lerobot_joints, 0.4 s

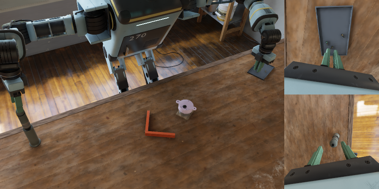R joints 122 100 -72 97 83 -102 -104, 360 -659 1010, 14 -17 -98, -98 -18 -11, 60. L joints 139 83 -126 100 -91 72 113, 426 529 795, 0 0 -100, 99 12 0, 11. Torso joints 365. Base. Camera 1139 -537 1727, -62 31 -72, 44 90 1
{"right_j1.pos": 122.3, "right_j2.pos": 99.6, "right_j3.pos": -71.7, "right_j4.pos": 97.5, "right_j5.pos": 82.7, "right_j6.pos": -101.6, "right_j7.pos": -104.4, "right_grip.pos": 55, "left_j1.pos": 138.5, "left_j2.pos": 83.4, "left_j3.pos": -126.3, "left_j4.pos": 99.7, "left_j5.pos": -91.0, "left_j6.pos": 71.8, "left_j7.pos": 112.9, "left_grip.pos": 10, "t1.pos": 365.3, "forward.pos": 0.0, "left.pos": 0.0, "turn_left.pos": 0.0}

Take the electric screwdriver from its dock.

{"right_j1.pos": 122.3, "right_j2.pos": 99.6, "right_j3.pos": -71.7, "right_j4.pos": 97.5, "right_j5.pos": 82.7, "right_j6.pos": -101.6, "right_j7.pos": -104.4, "right_grip.pos": 55, "left_j1.pos": 138.2, "left_j2.pos": 83.2, "left_j3.pos": -126.4, "left_j4.pos": 99.5, "left_j5.pos": -91.1, "left_j6.pos": 71.5, "left_j7.pos": 112.9, "left_grip.pos": 10, "t1.pos": 365.3, "forward.pos": 0.0, "left.pos": -0.2, "turn_left.pos": 0.0}
